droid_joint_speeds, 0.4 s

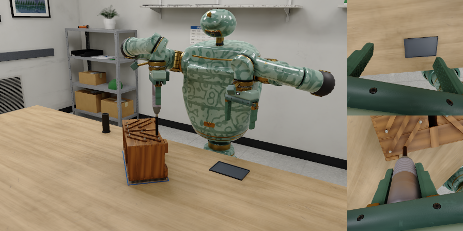R joints 116 18 -91 81 -115 118 70, 525 -61 318, 0 1 -100, -71 -70 -1, 34. L joints 101 53 -76 112 143 -130 87, 454 250 272, -1 0 -100, -34 -94 0, 100. Torso joints 283. Base. Camera 1439 567 626, -81 -49 -32, -52 85 2

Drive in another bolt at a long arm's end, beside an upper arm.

[0.04, -0.35, -0.08, -0.60, 0.03, 0.03, -0.27, 0.77, 0.00, 0.00, 0.00, 0.00, 0.00, 0.00, 0.00, 0.09, 0.001, 0.000, 0.000, 0.000]
